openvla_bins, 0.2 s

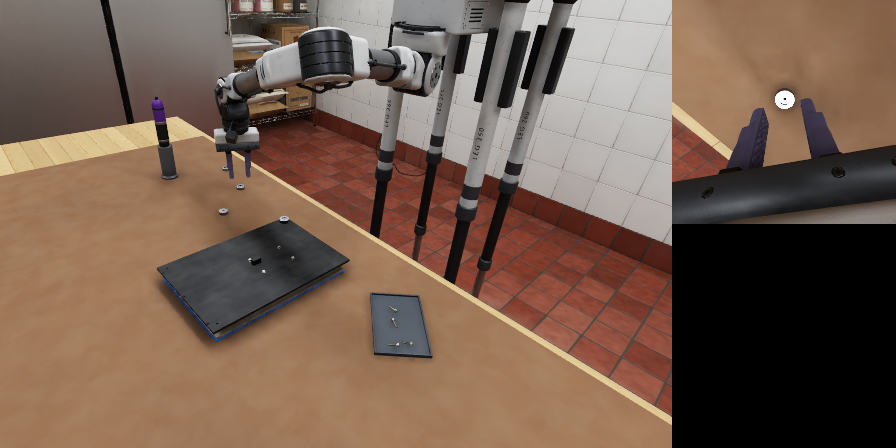R -266 -141 1115, -5 85 52, -95 12 -29, 34. Base. Camera 529, 6 -85 -52

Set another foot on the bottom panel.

127 138 136 128 128 128 78 128 128 128
